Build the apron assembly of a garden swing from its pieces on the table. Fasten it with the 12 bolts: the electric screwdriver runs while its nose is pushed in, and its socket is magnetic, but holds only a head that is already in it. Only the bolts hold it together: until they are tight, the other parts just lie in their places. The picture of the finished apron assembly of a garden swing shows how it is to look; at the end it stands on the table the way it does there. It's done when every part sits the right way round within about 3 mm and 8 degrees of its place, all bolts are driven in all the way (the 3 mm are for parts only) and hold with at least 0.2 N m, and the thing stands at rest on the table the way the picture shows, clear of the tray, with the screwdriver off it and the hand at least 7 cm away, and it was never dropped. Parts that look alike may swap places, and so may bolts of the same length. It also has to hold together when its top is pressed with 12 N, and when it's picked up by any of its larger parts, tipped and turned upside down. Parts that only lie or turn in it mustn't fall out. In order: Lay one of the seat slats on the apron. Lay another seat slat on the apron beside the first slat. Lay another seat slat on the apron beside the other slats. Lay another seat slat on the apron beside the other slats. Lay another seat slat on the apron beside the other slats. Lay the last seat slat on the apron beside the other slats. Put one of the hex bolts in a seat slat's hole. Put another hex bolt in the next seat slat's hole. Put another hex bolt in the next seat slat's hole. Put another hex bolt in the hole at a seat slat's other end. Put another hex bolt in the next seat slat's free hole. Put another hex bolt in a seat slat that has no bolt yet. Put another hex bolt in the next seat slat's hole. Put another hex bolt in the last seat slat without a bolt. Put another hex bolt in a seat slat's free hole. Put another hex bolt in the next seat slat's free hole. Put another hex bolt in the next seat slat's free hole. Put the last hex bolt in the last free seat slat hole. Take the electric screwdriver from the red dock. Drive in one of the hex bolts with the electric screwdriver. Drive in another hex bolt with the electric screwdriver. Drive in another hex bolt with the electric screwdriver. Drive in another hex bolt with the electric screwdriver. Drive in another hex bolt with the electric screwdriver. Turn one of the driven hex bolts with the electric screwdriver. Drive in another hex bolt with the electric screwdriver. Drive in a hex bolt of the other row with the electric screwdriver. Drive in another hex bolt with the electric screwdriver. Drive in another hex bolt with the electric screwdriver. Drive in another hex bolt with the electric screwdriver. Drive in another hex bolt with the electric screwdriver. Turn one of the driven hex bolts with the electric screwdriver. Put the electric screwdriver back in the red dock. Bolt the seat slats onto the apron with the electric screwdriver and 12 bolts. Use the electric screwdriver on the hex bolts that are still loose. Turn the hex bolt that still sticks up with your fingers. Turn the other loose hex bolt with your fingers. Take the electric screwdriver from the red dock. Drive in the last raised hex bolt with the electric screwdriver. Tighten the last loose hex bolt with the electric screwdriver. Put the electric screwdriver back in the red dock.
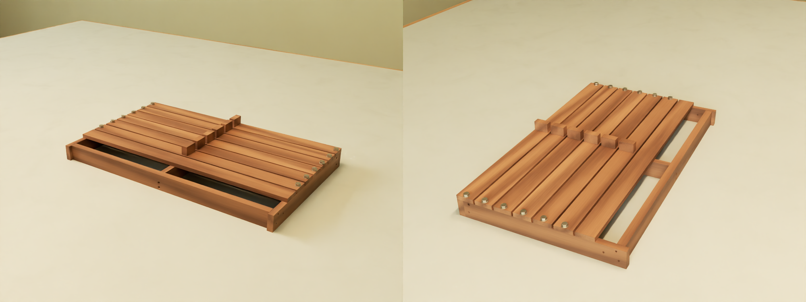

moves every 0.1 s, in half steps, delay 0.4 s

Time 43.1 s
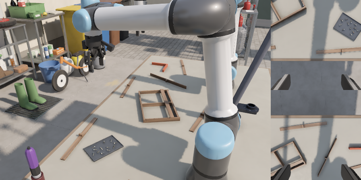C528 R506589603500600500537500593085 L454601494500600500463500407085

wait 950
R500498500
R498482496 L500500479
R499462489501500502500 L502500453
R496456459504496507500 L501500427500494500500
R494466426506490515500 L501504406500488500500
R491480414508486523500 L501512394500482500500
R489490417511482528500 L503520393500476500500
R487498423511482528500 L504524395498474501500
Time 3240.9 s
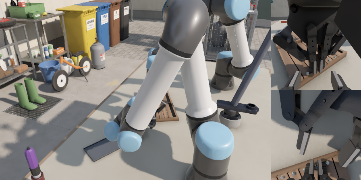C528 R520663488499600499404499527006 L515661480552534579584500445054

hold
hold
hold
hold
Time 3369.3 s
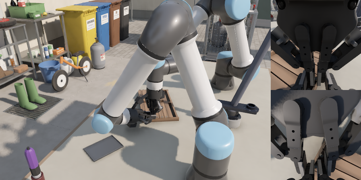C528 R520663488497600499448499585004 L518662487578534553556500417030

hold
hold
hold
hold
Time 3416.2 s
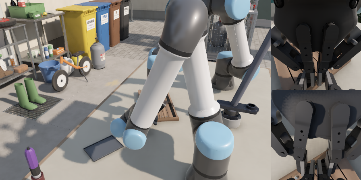C528 R520663488498600499413499549005 L519662487550534579584500446030

hold
hold
hold
hold
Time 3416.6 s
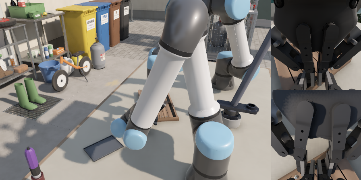C528 R520663488498600499412499547004 L519662487550534580585500447031

hold
hold
hold
hold
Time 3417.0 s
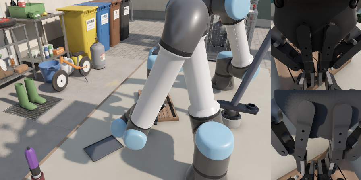C528 R520663488498600499411499547005 L519662487550534580585500447031

hold
hold
hold
hold
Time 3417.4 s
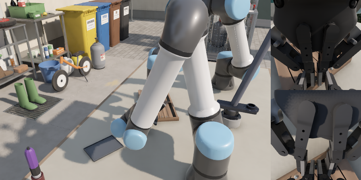C528 R520663488498600499411499546005 L519662487550534580585500447031

hold
hold
hold
hold
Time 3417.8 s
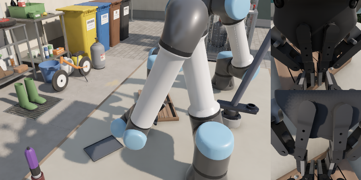C528 R520663488498600499411499546005 L519662487550534580585500447031

hold
hold
hold
hold
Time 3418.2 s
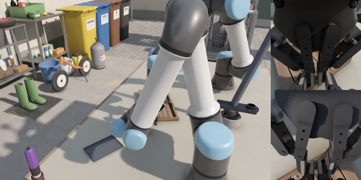C528 R520663488498600499411499546005 L519662487550534580585500447031

hold
hold
hold
hold
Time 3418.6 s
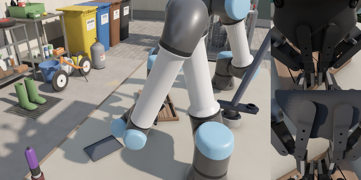C528 R520663488498600499411499546005 L519662487550534580585500447031

hold
hold
hold
hold
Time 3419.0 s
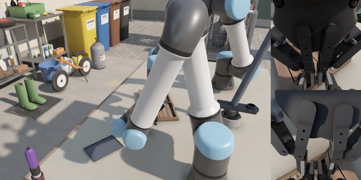C528 R520663488498600499411499546005 L519662487550534580585500447031

hold
hold
hold
hold
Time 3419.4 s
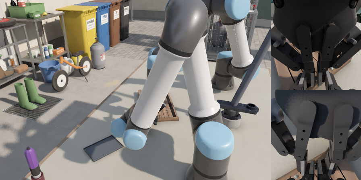C528 R520663488498600499411499546005 L519662487550534579584500446031

hold
hold
hold
hold
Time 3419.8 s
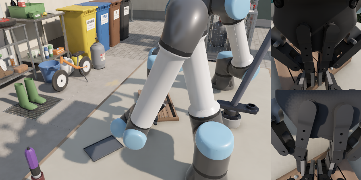C528 R520663488498600499411499546005 L519662487550534579584500446031

hold
hold
hold
hold
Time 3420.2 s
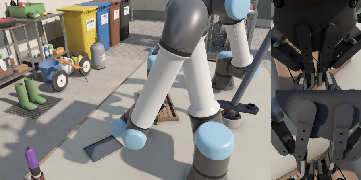C528 R520663488498600499411499546005 L519662487550534579584500446031

hold
hold
hold
R511542508501496497500
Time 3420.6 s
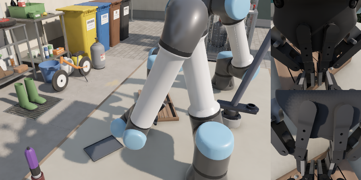C528 R520663488498600499411499546005 L519662487550534579584500446031

hold
R511540508501494497500
R511542508503492496500
hold
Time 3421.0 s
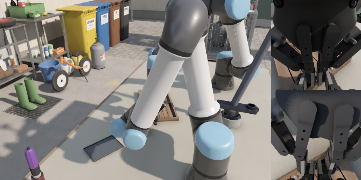C528 R520663488498600499411499546004 L519662487550534579584500446031

R511542508501492497500
hold
hold
hold
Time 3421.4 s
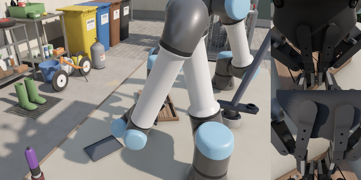C528 R520663488498600499410499545004 L519662487550534580585500447031

hold
hold
hold
hold
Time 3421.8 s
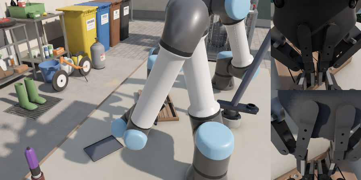C528 R520663488498600498410499544005 L520662487550534580585500447031

hold
hold
hold
R511542508503496496500
hold
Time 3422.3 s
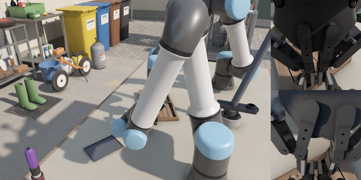C528 R520663488498600498410499543005 L520662487550534580585500447031

hold
hold
hold
hold
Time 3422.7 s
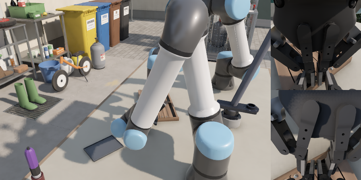C528 R520663488498600498410499543005 L520662487550534580585500447031

hold
hold
hold
hold
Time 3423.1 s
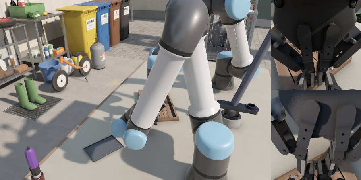C528 R520663488498600498410499543005 L520662487550534580585500447031

hold
hold
hold
hold
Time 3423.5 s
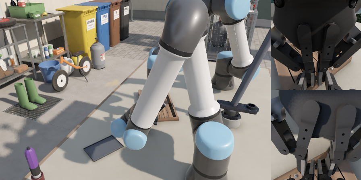C528 R520663488498600498410499543005 L520662487550534580585500447031

hold
hold
hold
hold
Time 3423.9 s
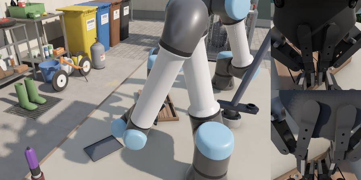C528 R520663488498600498410499543005 L520662487550534580585500447031

hold
hold
hold
hold
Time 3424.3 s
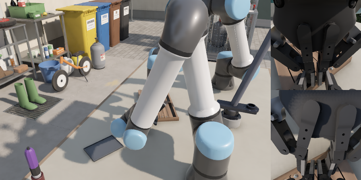C528 R520663488498600498410499543005 L520662487550534580585500447031

hold
hold
hold
hold
